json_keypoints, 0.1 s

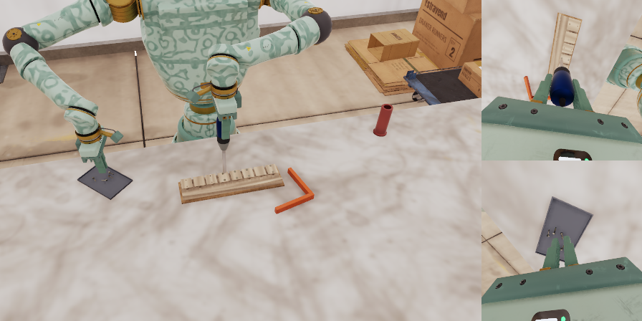R 391 -373 825, 0 5 -100, 98 -19 -1, 10. L 487 -12 985, 0 -2 -100, -100 -1 0, 37. Base. Camera 1365 -165 1711, -71 16 -69, 22 98 0
{"right": {"points": [390.7, -378.9, 945.2, 376.3, -370.5, 825.4, 405.6, -376.3, 825.2]}, "left": {"points": [487.5, -9.3, 1105.3, 458.8, -12.3, 985.4, 515.8, -11.9, 985.3]}, "base": [0.0, 0.0, 0.000]}

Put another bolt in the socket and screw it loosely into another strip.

{"right": {"points": [384.1, -393.5, 926.8, 369.2, -389.9, 806.9, 398.5, -395.9, 806.8]}, "left": {"points": [487.5, -9.4, 1106.4, 463.8, -12.3, 986.5, 510.7, -11.9, 986.4]}}
